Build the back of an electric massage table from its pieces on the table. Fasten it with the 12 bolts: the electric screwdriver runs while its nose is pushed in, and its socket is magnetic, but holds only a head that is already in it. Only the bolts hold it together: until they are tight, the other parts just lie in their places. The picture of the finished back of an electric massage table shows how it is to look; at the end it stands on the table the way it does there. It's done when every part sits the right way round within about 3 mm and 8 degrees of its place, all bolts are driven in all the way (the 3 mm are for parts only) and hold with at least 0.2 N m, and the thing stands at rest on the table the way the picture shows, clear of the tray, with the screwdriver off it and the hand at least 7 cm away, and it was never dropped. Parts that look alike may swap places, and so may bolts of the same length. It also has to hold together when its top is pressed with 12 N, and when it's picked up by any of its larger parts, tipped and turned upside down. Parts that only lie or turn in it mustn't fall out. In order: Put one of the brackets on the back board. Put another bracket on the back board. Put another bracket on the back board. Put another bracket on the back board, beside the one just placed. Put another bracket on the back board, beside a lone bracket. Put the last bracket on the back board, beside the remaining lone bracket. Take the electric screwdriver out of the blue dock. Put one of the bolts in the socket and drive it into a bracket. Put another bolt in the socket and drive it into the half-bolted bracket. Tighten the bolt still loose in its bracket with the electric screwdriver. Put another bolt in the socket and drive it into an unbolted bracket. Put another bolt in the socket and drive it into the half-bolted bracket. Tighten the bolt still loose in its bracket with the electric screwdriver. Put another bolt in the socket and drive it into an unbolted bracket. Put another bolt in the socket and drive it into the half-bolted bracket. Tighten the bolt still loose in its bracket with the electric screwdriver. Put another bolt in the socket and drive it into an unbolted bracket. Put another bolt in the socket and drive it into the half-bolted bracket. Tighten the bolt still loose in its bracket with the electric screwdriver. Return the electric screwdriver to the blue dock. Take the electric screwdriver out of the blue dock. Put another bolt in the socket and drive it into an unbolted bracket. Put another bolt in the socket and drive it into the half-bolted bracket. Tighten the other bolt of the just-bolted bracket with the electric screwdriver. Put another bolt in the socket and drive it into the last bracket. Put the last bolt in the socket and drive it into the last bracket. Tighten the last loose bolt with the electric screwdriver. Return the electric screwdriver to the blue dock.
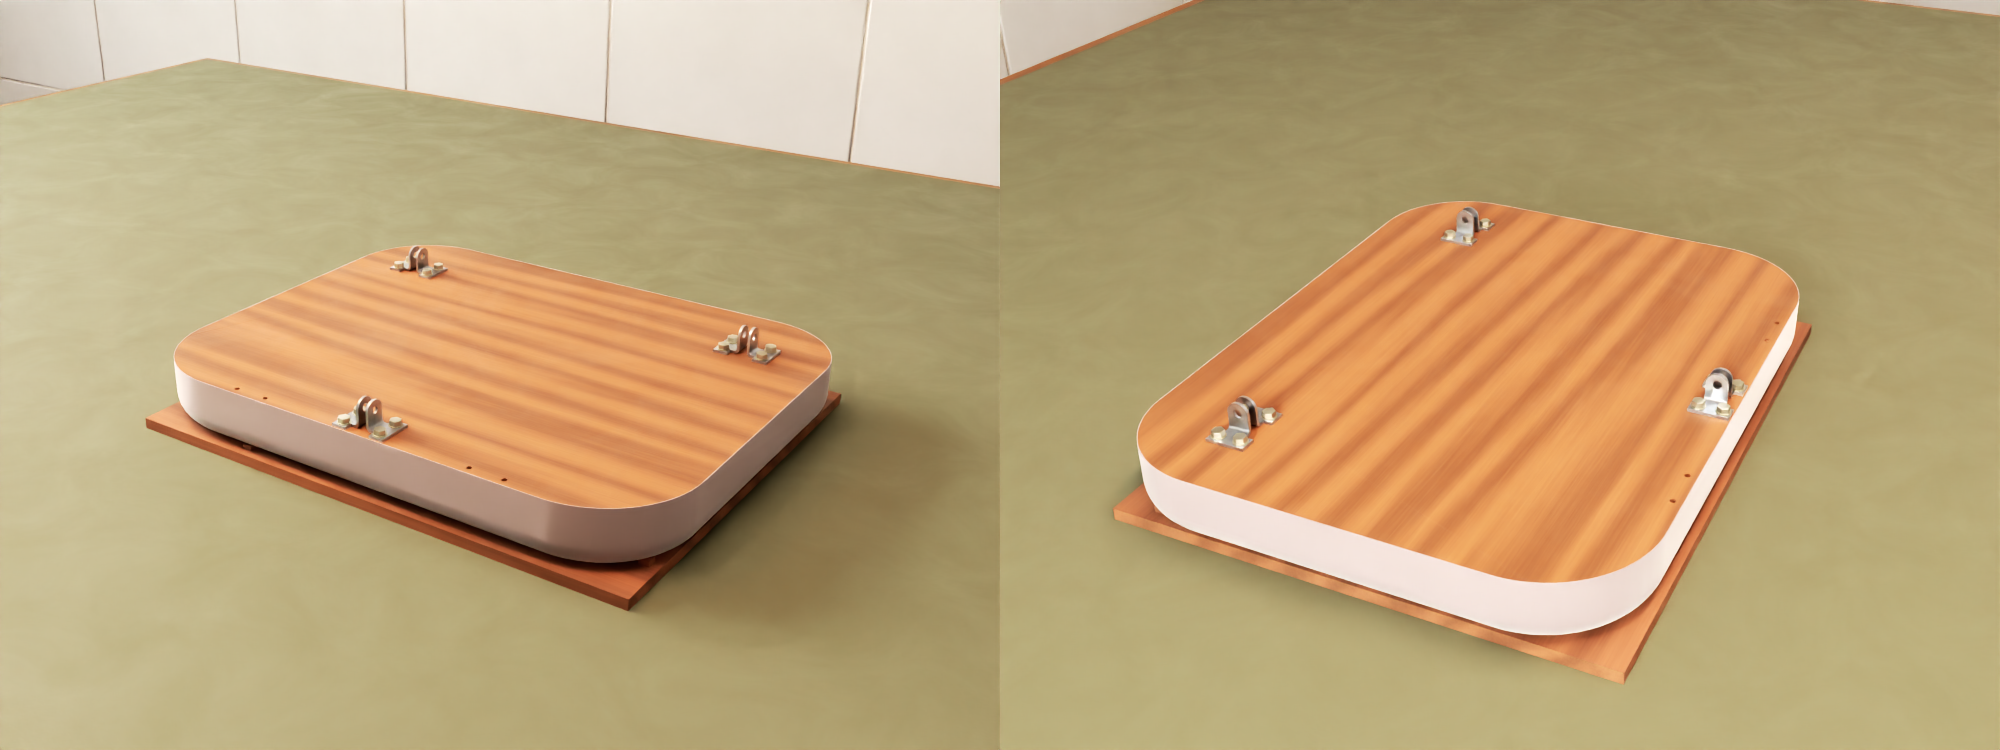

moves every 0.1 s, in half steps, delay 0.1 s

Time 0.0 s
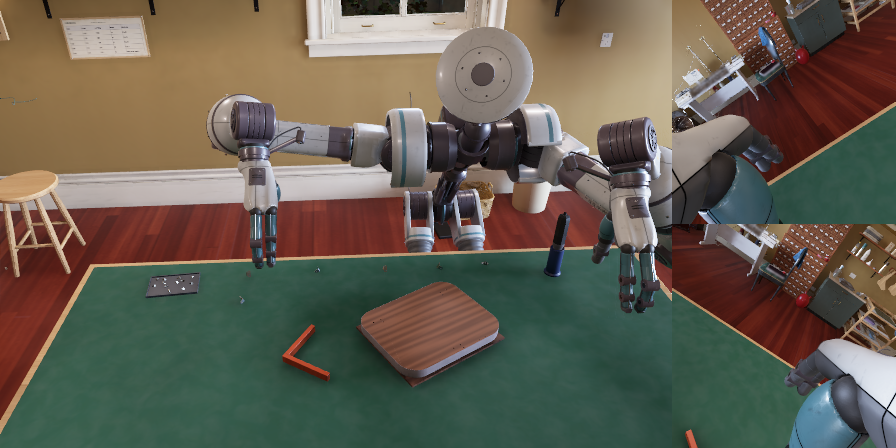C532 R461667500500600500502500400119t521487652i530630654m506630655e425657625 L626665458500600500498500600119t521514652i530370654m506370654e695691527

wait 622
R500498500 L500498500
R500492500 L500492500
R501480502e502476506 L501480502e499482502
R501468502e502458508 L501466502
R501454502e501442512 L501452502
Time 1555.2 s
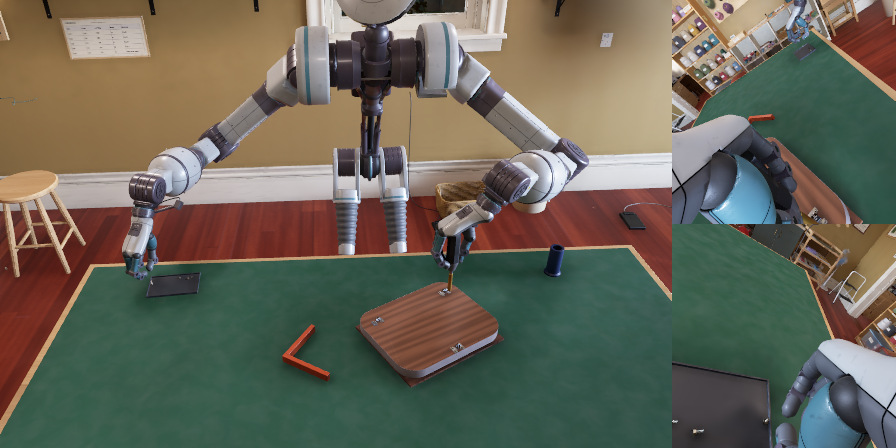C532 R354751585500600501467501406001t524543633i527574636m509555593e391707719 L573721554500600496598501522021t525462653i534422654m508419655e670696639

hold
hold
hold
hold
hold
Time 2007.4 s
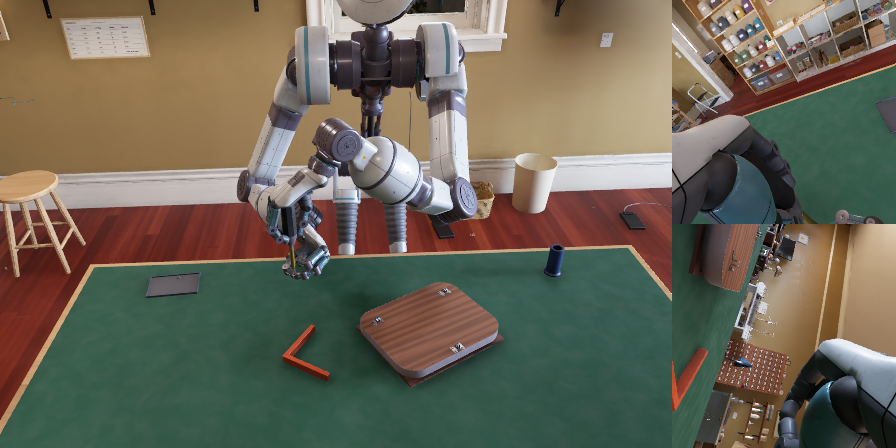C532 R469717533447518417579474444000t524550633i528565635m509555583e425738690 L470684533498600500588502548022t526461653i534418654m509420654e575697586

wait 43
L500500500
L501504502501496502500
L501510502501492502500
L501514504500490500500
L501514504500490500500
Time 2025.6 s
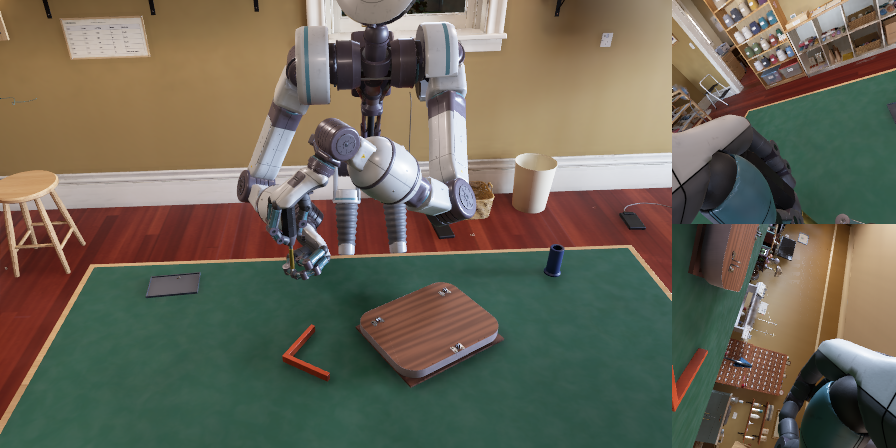C532 R469717533447518417579474444000t524550633i528563635m509556581e425738690 L470684533497600500584503555022t525462653i534418654m509419654e575698587

hold
hold
hold
hold
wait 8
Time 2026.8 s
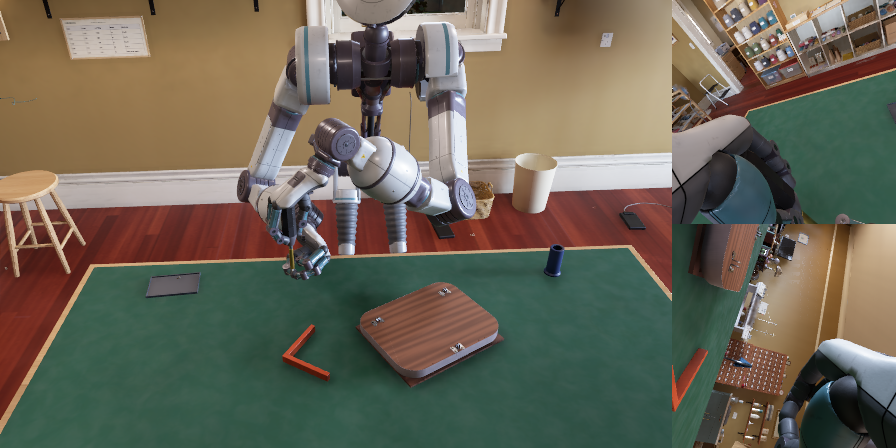C532 R469717533447518417579474444000t524550633i528563635m509556581e425738690 L470684533497600500584503555022t525462653i534418654m509419654e575698587

hold
hold
hold
hold
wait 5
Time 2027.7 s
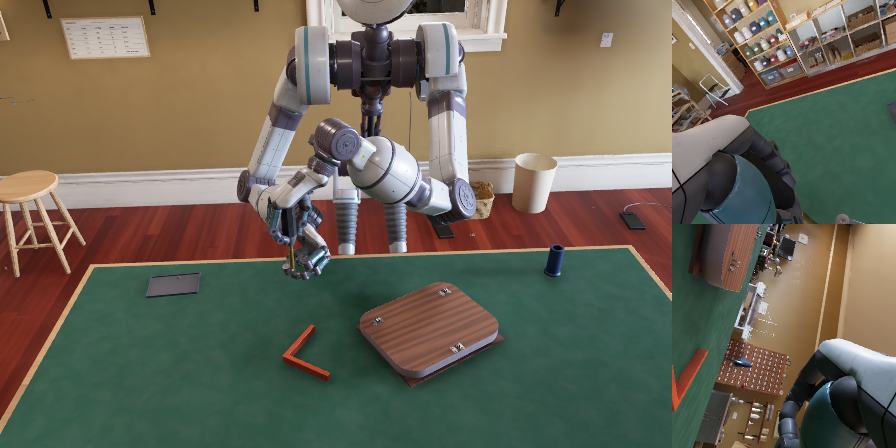C532 R469717533447518417579474444000t524550633i528563635m509556581e425738690 L470684533497600500584503555022t525462653i534418654m509419654e575698587

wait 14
R501500502 L502496499
R504498507t501501499i500501500m500499503 L504486499
R506498515t501501500i500502501m499499512 L508472498e516474481
R505496526507502502500i500500501m499499510 L516452498500502500500e540446464
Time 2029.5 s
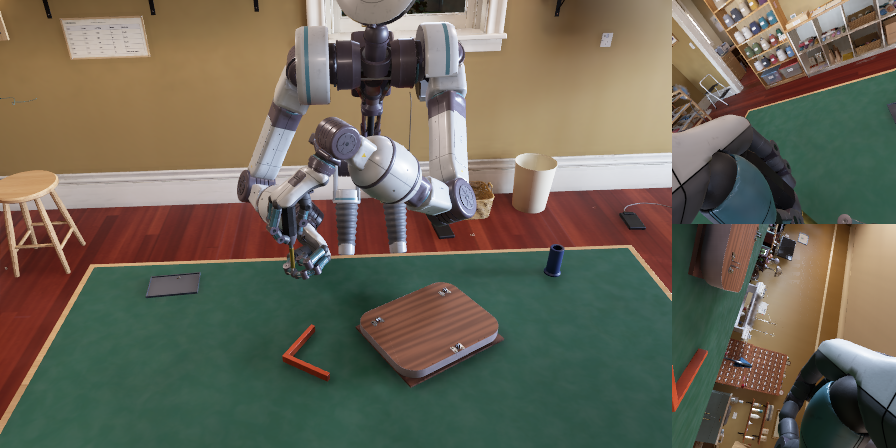C532 R469717534447518417579474444000t524550633i528564635m509555583e425738690 L470683533497600500584503555022t525462653i534418654m509419654e575698587

R497496536513504503500t500503499i500497499m500500504 L530440496e564424453
R479496543524506506500t501504498i501495498m500500496 L548432493500502500500e588406451
R459504547537506506500i501497498 L566434490500504500500e600412462
R436506545548508508500t500503498i500498499m500500496 L584448487e600434481
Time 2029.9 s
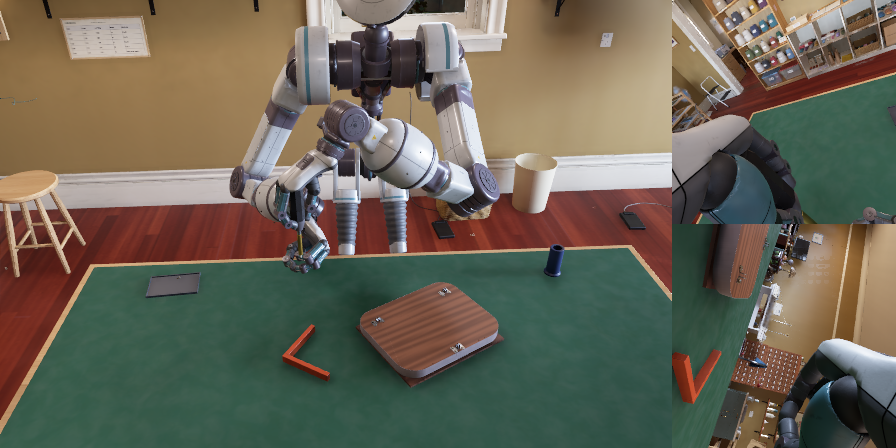C532 R465717543443528423577487438000t524550633i528563635m508554588e414732691 L479669532497600499585503553022t525462653i534418654m509419654e592679576

R421512544554510508500t500503498i500499499m500500497 L594472487
R414516542558508509500i500498499 L600500485502502501500
R413518538560506506500m500500498 L602516487502504501500
R411520539559504504500t501504498m500501498 L596536486502504499500
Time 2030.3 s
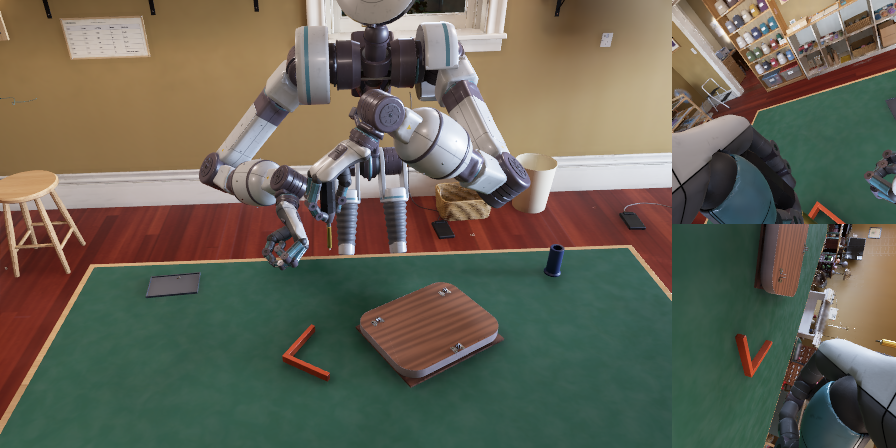C532 R451721551438548438575512435000t524550633i528564635m509554585e397720685 L496667529497600500585503552022t525462653i534418654m509419654e605676577

R409524539558504501500m500501498 L589550486
R408524542557500497500m500500498 L577566485500502500500
R410526541557498495500 L567576486500504500500
R410528541554496492500m500500499e442410499 L553588490
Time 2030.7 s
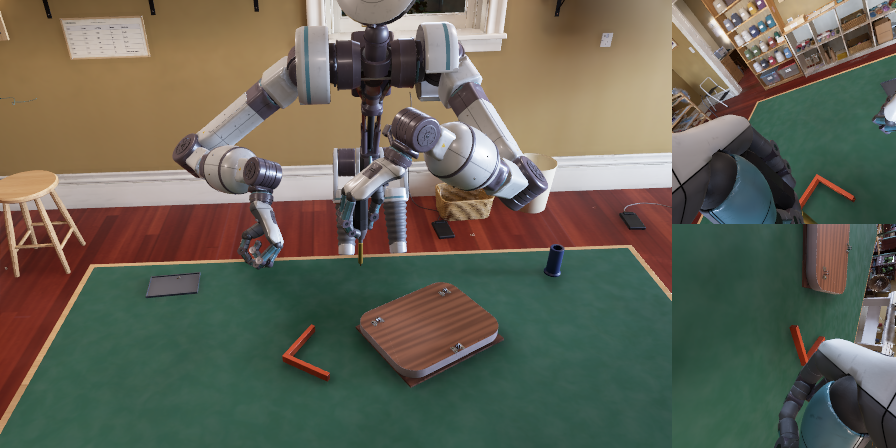C532 R433727561438568460575536445000t524550633i528564635m509555582e379701680 L513678526496600500587503550022t525461653i534418654m509419654e620683585

R412530541550494486500 L543596492501502498500
R410532543547492483500e458424520 L533602493501502498500
R408530542542490480500 L526602495500504500500
R408530542537488475500e477450529 L516592498
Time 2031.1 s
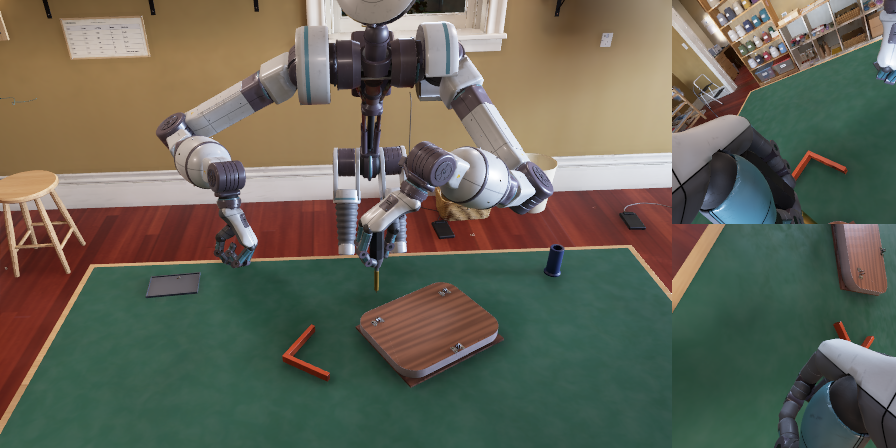C532 R413735572448584485583545466000t524550633i528564635m509555582e367680684 L522701524497600500588502548022t525461653i534418654m509419654e629694597

R407530540533486470500 L510578499500502500500
R408534542528484467500 L506554500
R408538544524482466500e502504531 L502536501
R410544543517482464500 L501516502
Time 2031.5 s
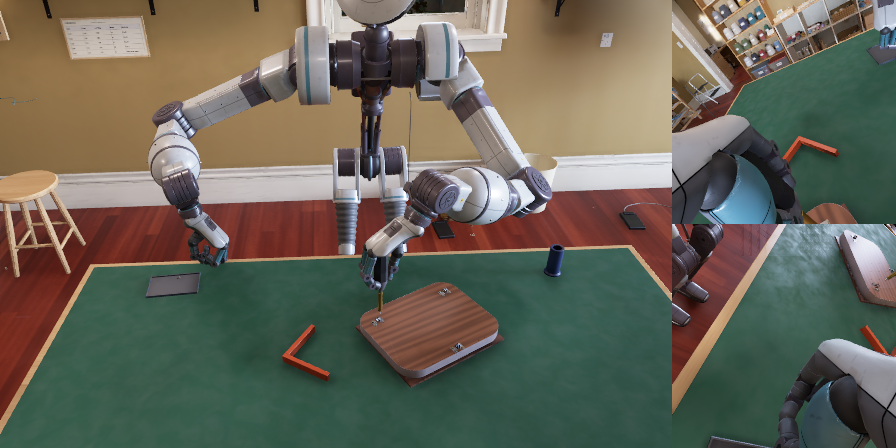C532 R398741580466594496593533483000t524550633i528564635m509555582e365675689 L524713524497600501588503547022t525461653i534418654m509419654e631699601

R414546540512480461500
R422544534507482465500
R435544528504484468500
R454536521502490477500
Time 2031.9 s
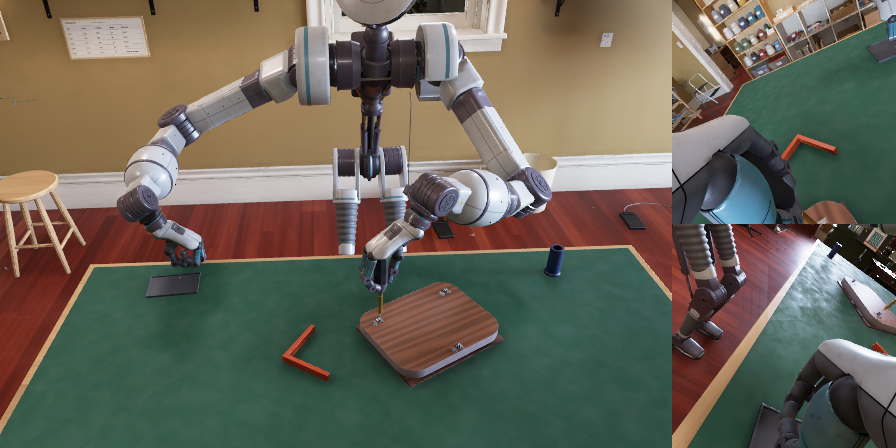C532 R382751589495600500600505499000t524550633i528564635m509555582e368681693 L524715524497600500588502547022t525461653i534418654m509419654e631700602

R470524512500494485500
R485512506500496494500
hold
hold
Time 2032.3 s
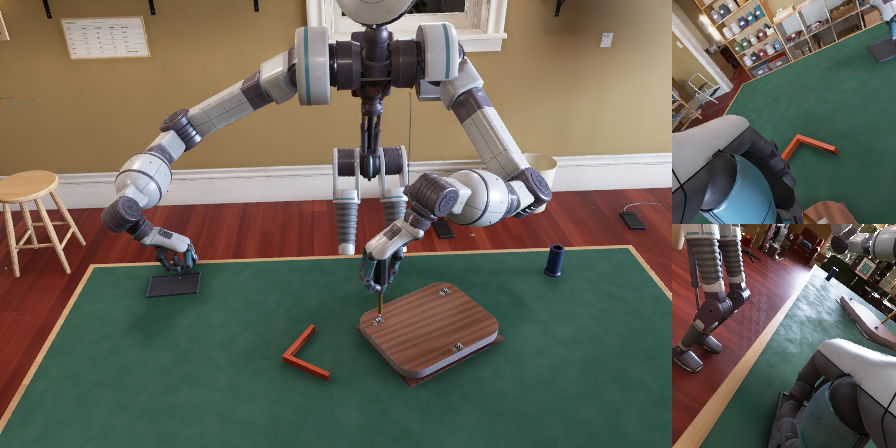C532 R378754590503600499600497502000t524550633i528564635m509555582e369683692 L524715524497600500588502547022t525461653i534418654m509419654e631700602

hold
hold
hold
hold
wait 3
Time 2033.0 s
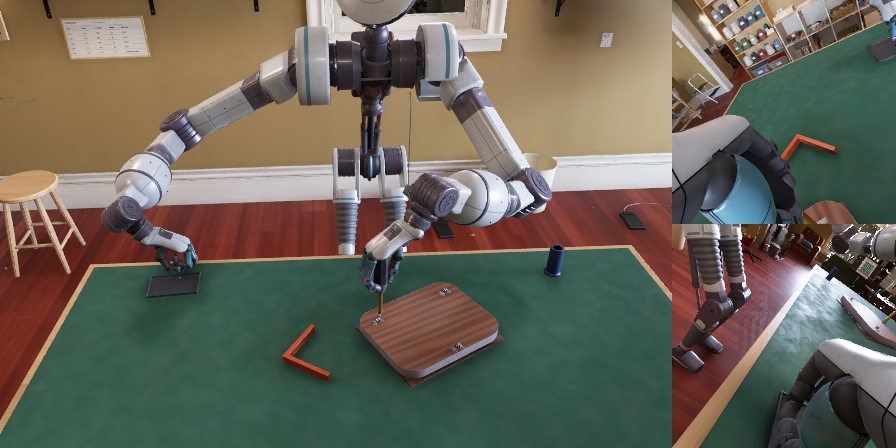C532 R378754590502600500600498502000t524550633i528564635m509555582e369683692 L524715524497600501588502547022t525461653i534418654m509419654e631700602

hold
hold
Lt502474490
hold
Lt501474491
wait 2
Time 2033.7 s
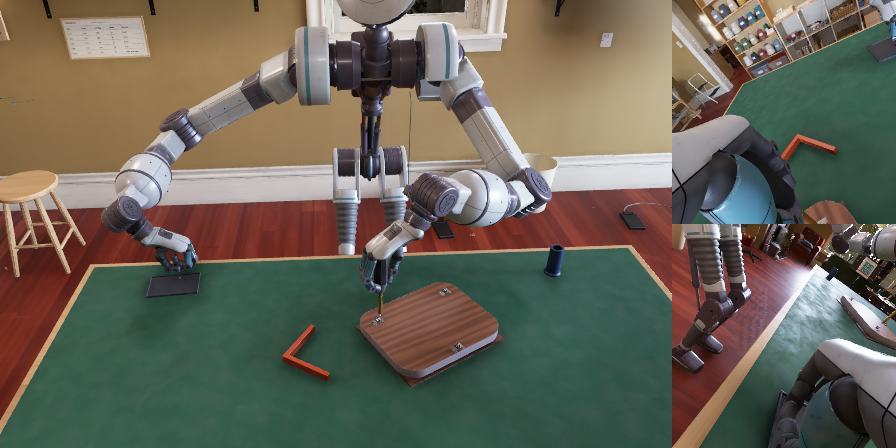C532 R378754590502600500600498502000t524550633i528564635m509555582e369683692 L524715524497600501588502547022t526461653i534418654m509420654e631700602

hold
hold
hold
hold
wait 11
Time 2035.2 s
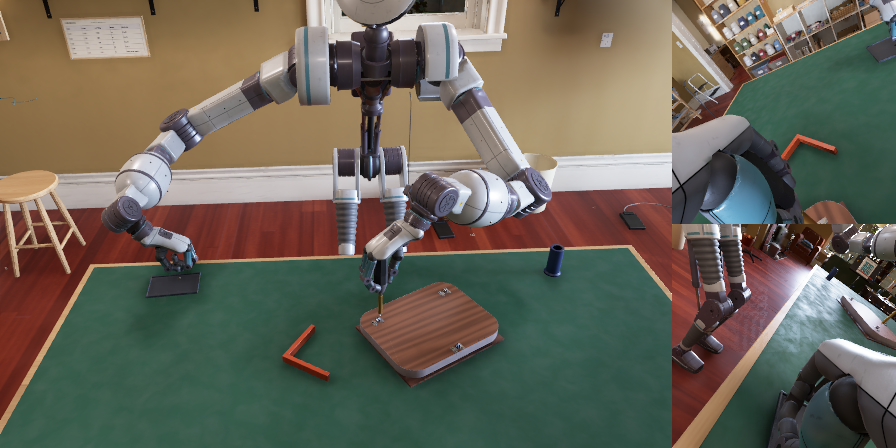C532 R378754590502600500600498502000t524550633i528564635m509555582e369683692 L524715524497600501588502547022t526461653i534418654m509420654e631700602

hold
hold
hold
hold
hold
hold
hold
hold
hold
hold
Lt500475491
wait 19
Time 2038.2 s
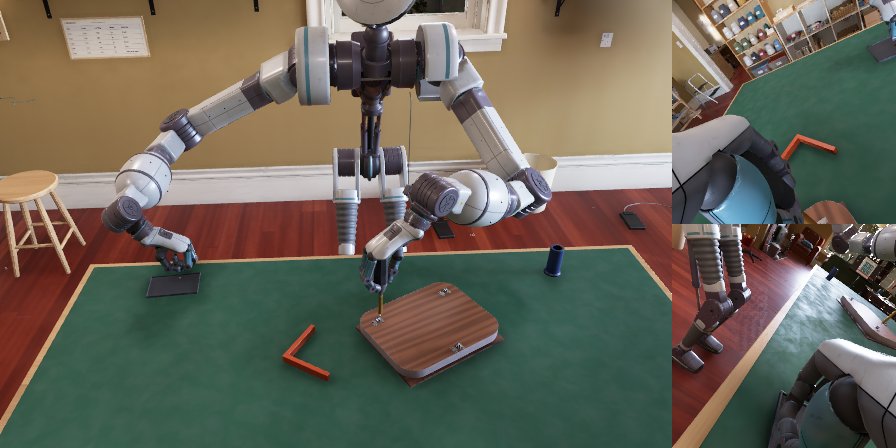C532 R378754590502600500600498502000t524550633i528564635m509555582e369683692 L524715524497600501588502547022t526461653i534418654m509420654e631700602

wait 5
Lt499475491
hold
hold
hold
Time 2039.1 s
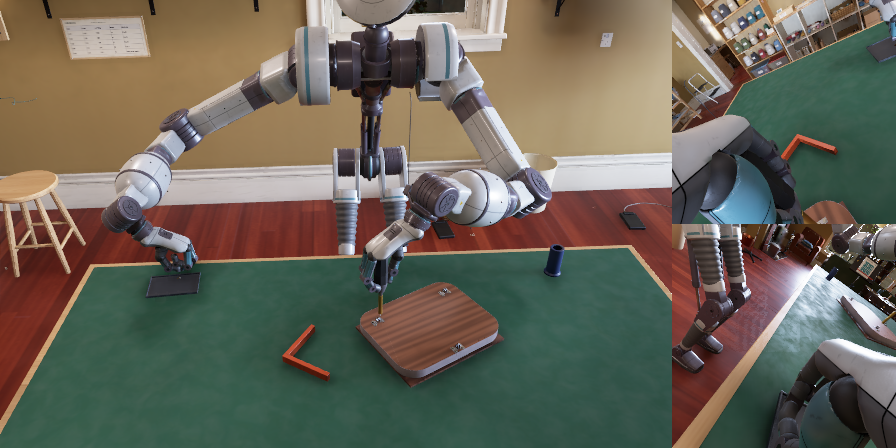C532 R378754590502600500600498502000t524550633i528564635m509555582e369683692 L524715524497600501588502547022t525461653i534418654m509419654e631700602

hold
hold
hold
hold
Lt500475491
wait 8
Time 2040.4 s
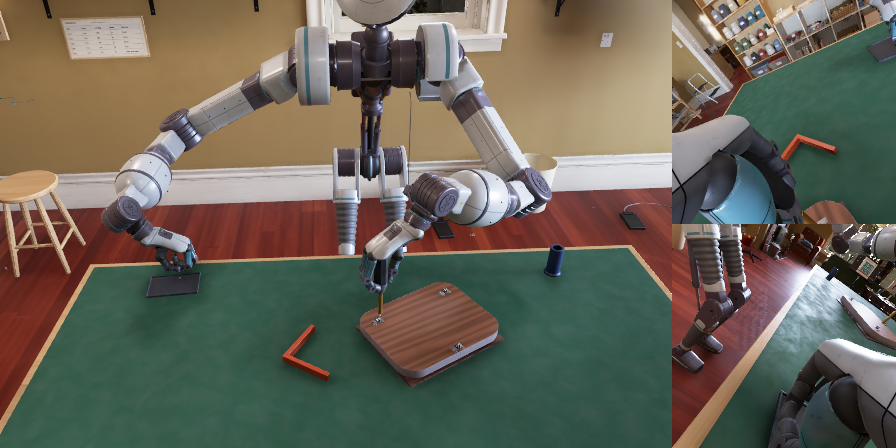C532 R378754590502600500600498502000t524550633i528564635m509555582e369683692 L524715524497600501588502547022t525461653i534418654m509419654e631700602

hold
hold
hold
hold
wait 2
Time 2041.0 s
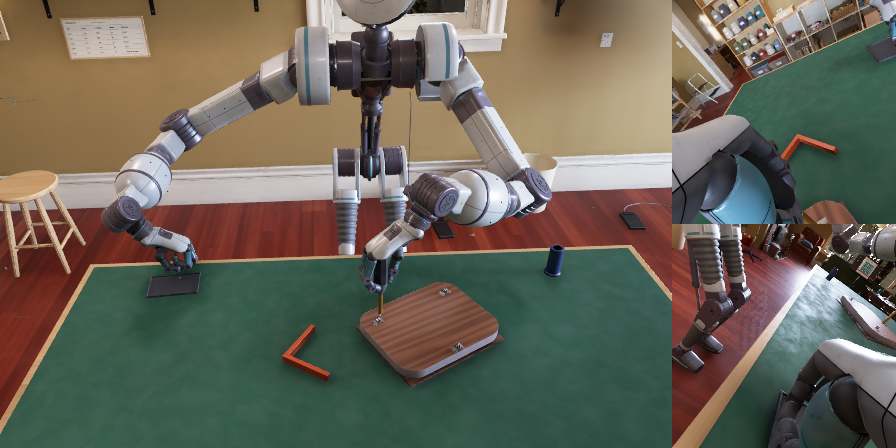C532 R378754590502600500600498502000t524550633i528564635m509555582e369683692 L524715524497600501588502547022t525461653i534418654m509419654e631700602

hold
hold
hold
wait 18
Lt501475491
